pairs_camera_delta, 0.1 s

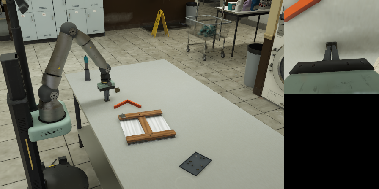R -249 25 1939, 0 89 45, -87 22 -43, 5. Base. Camera 919, 0 -89 -45

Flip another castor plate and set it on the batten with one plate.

position x=+3 y=-14 z=-8 rotation rx=+0.0 ry=-1.6 rz=-0.8 grip=-4
